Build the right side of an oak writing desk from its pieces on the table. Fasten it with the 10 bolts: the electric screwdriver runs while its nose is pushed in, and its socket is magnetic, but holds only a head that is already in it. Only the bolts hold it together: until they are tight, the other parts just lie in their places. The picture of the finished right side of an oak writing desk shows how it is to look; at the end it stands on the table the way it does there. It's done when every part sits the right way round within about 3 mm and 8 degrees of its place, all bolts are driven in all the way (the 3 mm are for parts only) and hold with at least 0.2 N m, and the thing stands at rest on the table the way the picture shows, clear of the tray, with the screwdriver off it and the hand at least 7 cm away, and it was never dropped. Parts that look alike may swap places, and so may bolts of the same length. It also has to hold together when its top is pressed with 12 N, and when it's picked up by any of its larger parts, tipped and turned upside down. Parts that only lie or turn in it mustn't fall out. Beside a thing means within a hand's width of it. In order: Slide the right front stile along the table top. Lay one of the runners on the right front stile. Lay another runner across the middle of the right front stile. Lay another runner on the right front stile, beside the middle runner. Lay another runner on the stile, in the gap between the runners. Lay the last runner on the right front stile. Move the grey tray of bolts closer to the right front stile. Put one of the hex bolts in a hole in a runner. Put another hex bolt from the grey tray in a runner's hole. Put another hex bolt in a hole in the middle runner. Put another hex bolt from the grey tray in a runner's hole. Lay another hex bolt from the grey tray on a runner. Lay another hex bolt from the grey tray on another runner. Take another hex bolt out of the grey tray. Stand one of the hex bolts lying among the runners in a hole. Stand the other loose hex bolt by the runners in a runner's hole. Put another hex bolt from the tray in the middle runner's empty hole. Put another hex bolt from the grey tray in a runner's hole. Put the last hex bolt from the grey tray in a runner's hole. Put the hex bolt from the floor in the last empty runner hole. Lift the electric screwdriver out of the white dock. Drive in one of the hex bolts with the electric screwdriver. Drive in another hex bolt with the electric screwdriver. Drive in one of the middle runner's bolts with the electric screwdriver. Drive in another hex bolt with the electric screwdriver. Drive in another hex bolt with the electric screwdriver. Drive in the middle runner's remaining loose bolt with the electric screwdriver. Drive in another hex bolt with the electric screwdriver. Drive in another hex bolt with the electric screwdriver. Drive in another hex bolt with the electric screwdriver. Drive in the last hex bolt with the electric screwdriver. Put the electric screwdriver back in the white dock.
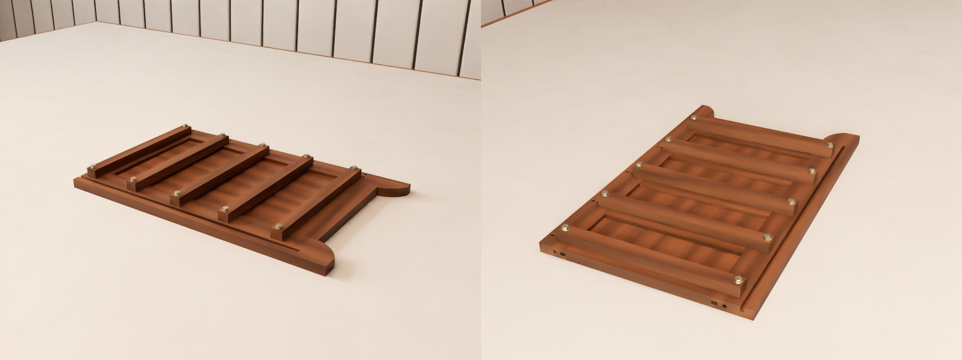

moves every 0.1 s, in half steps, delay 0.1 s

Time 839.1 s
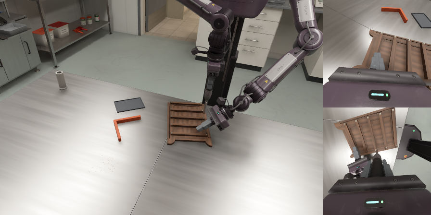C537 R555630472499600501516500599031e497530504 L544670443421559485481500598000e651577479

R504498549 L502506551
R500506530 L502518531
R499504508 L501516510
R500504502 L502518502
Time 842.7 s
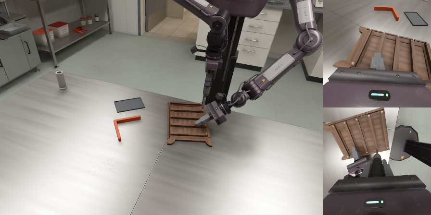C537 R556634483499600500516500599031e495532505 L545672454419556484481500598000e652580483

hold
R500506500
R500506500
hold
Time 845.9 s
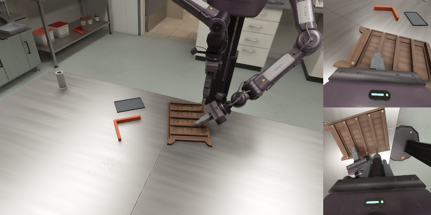C537 R556635483499600501516500599031e495533505 L545672454419556484481500598000e652580483

hold
hold
hold
hold
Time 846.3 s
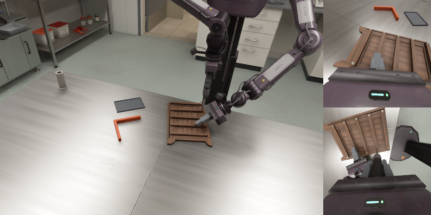C537 R556636483499600501516500599031e495533505 L545672454419556484481500598000e652580483

hold
hold
hold
hold
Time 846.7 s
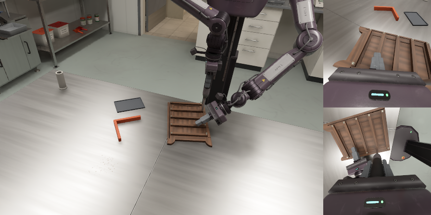C537 R556636483499600501516500599031e495533505 L545672454419556484481500598000e652580483

R500508500
hold
R500508502
hold
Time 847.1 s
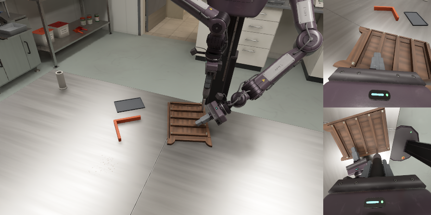C537 R556636483499600501516500599031e496533505 L545672454419556484481500598000e652580483

hold
hold
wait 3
R500508500
hold
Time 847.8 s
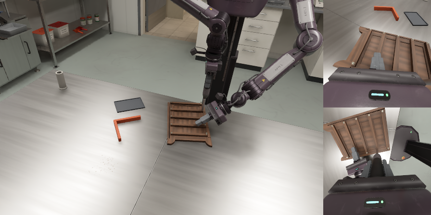C537 R556636483498600500516500599031e495533505 L545672454419556484481500598000e652580483

R500510502
hold
hold
R498510500
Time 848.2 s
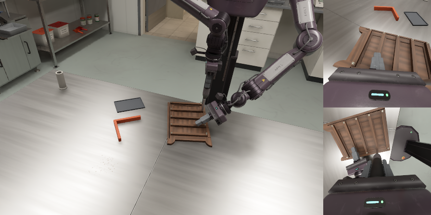C537 R556636483498600500516500599031e496534505 L545672454419556484481500598000e652580483

hold
hold
hold
hold
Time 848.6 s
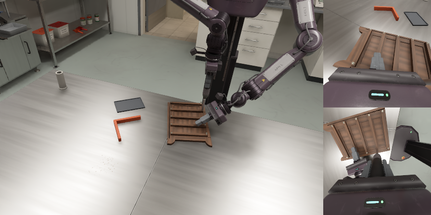C537 R556636483499600501516500599031e495534505 L545672454419556484481500598000e652580483

hold
R500506502
R500502502
R500494500
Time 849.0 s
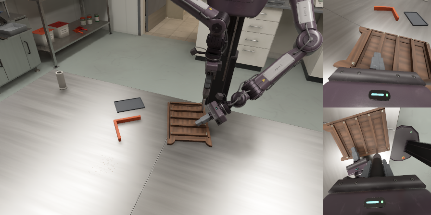C537 R556636483499600500516500599031e495533505 L545672454419556484481500598000e652580483

R498488500
R498480502
R499472508
R499474526 L511524505
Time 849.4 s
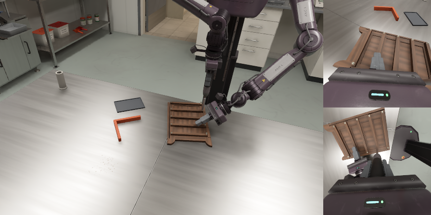C537 R556633483499600500516500599031e494532505 L545672453419556485482500598000e652580483

R498482546
R499490560
R502498565
R504504547
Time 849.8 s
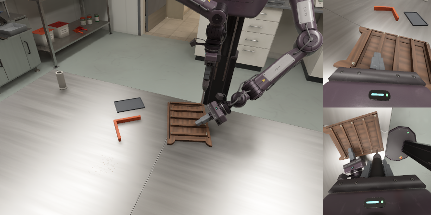C537 R556629494499600500516501599031e491531507 L545672453419556484481500598000e652580483

R503508521
R501506506
R500504502
hold
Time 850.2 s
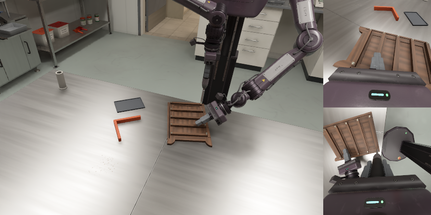C537 R556631498499600500516500599031e491533508 L545672454419556485481500598000e652580483

hold
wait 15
R500500500
R498502502
R498504502
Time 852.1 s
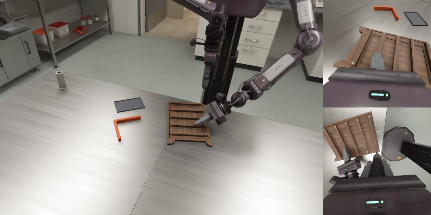C537 R556632498499600500516500599031e491533508 L545672454419556484481500598000e652580483

R498506502
R500508502
R500508500
R498510500
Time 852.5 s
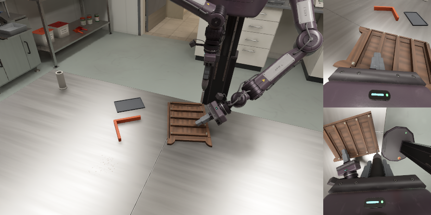C537 R556633499499600500516500599031e491534508 L545672454419556484481500598000e652580483

R498508502
R498508502
R498508500502500500500
R500506498
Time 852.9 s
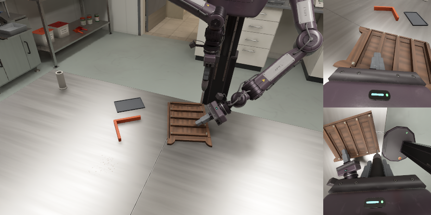C537 R556634498499600500516500599031e491535508 L545672454419556484481500598000e652580483

R500506498
hold
R502506500
hold
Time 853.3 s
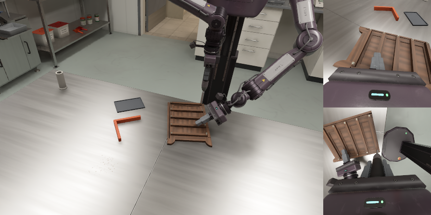C537 R556634498498600501516500599031e492535508 L545672454419556484481500598000e652580483

R500506502
R498506504
R496506501
hold
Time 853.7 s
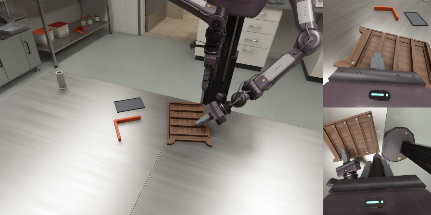C537 R556634498498600500516500599031e492535508 L545672454419556484481500598000e652580483

R498506500
R500506498
hold
R500506500
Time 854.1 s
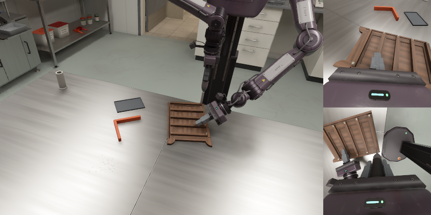C537 R556634498499600501516499599031e491535508 L545672454419556484481500598000e652580483

R500506502
hold
hold
hold
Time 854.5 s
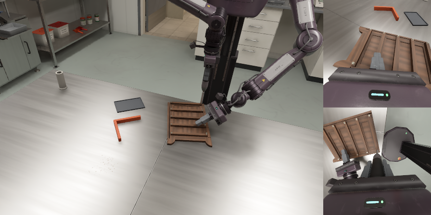C537 R556635498498600501516500599031e492535508 L545672454419556484481500598000e652580483

R500506502
hold
R498506502
hold
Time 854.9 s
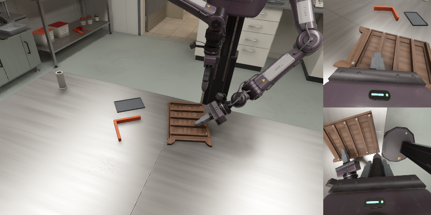C537 R556635498498600501516500599031e492535508 L545672454419556484481500598000e652580483

R500508502
hold
hold
R498506500
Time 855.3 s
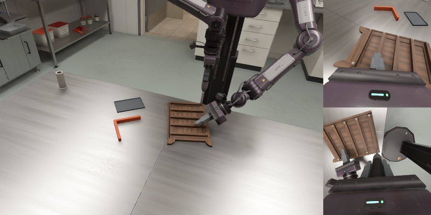C537 R556635498498600500516500599031e492535508 L545672454419556484481500598000e652580483

hold
R498506502
hold
hold
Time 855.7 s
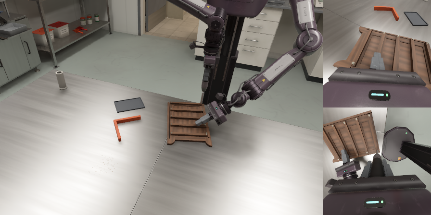C537 R556635498499600500516500599031e491535508 L545672454419556484481500598000e652580483

R500508500
hold
hold
hold
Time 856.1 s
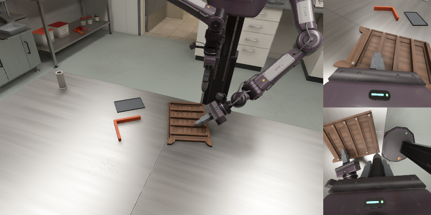C537 R556635498499600501516500599031e492536508 L545672454419556484481500598000e652580483

hold
hold
hold
R500508500
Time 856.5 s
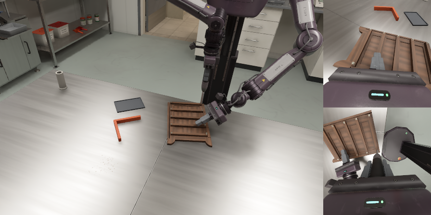C537 R556635498499600501516500599031e492536508 L545672454419556484481500598000e652580483

hold
hold
hold
hold
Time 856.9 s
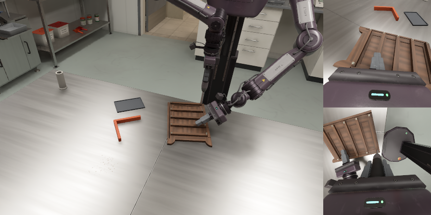C537 R556636498498600501516500599031e492536508 L545672454419556484481500598000e652580483

R498506500
hold
R500508502
hold
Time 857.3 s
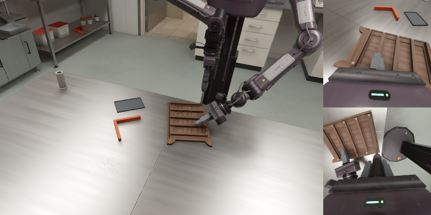C537 R556636498499600501516499599031e491536508 L545672454419556484481500598000e652580483

R500508500
hold
R500508502
hold
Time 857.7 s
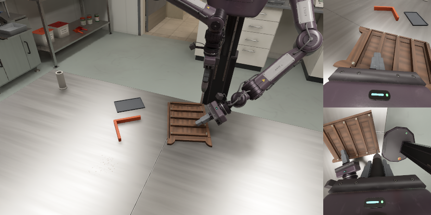C537 R556636498498600501516500599031e492536508 L545672454419556484481500598000e652580483

hold
R498510500
hold
R500510502
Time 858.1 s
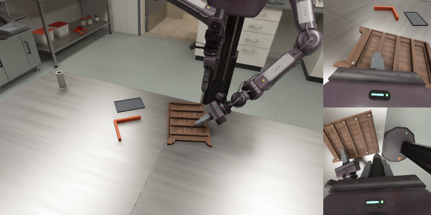C537 R556636498499600501516500599031e492536508 L545672454419556484481500598000e652580483

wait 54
R500508502
R500506502
R500498502e500494498
R498492502
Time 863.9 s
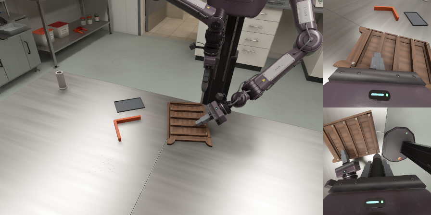C537 R556636498498600500516500599031e492536508 L545672454419556484481500598000e652580483

R500488502
R500484502
R500478500
R500480500 L509522505
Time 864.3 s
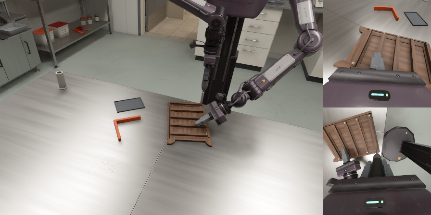C537 R556633498499600500516500599031e491534508 L545672453419556485481500598000e653580482

R500486500 L505514505
R498490500 L503506504
R496492498 L501496506
R495492495 L499484508
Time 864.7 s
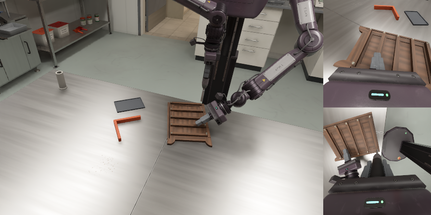C537 R556631498499600500516500599031e491533508 L545672454420558485481500598000e653580482

R478494483 L494478515
R460498467 L493484521
R445500455 L492492529
R438498448e475482521 L490498533
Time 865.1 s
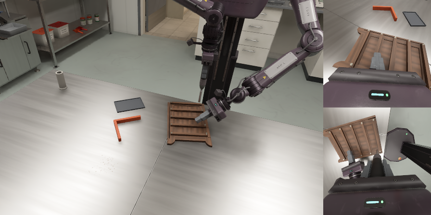C537 R551630493499600501516500599031e487531510 L544669456421559485481500598000e655578481

R436498444 L490500535
R439498442 L490502533
R436498444 L492502533
R438496444 L490498533
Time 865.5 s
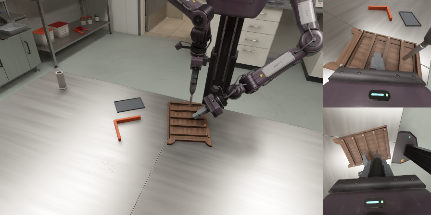C537 R537630481499600501516499599031e482528515 L542669463421559485481500598000e655580483

R452496448e502490496 L490498533
R470498450 L490498533
R510498455 L490498535
R549498462 L492498535
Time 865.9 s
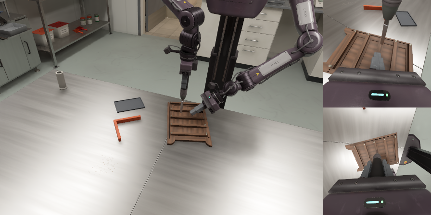C537 R526630469499600501516499599031e482526515 L539669470421559485481500598000e655581484

R573496465 L492500535
R581496468 L492500533
R583496468 L492498533
R580496470e572506459 L492500533
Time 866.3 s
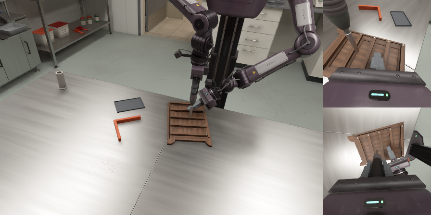C537 R540630460499600501516499599031e493528506 L537669478421559485481500598000e654583486

R565498476 L492506529e489506511
R547498482 L495508524
R525500491 L496512514
R508504501 L501518506
